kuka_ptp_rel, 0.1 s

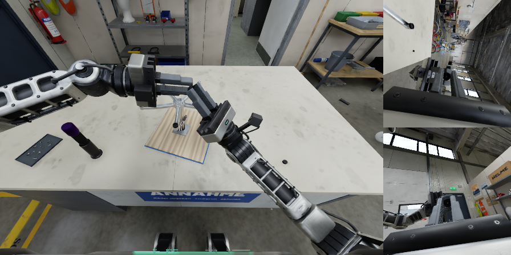R joints 8 22 -37 111 1 35 -150, 395 -8 348, 36 61 71, 86 -50 0, 17. L joints 66 54 -71 116 -40 29 22, 408 12 353, 9 -99 -15, -9 -15 98, 17. Torso joints 437. Base. Head 0 50. Camera 117 0 545, 64 0 -77, 0 -100 0

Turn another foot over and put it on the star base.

R: GRIP(34.3)
L: GRIP(0.2)
